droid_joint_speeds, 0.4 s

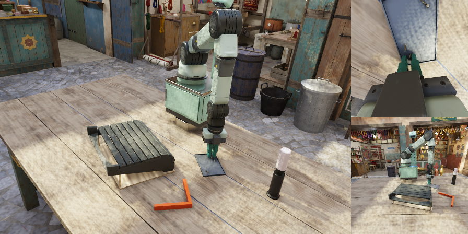R joints -60 54 0 127 0 -1 6, 173 274 19, 0 0 -100, 81 -59 0, 13. Camera 998 838 713, -63 -62 -47, -71 70 5

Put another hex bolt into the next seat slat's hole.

[0.00, 0.05, 0.00, -0.02, 0.00, -0.02, 0.00, 0.86]
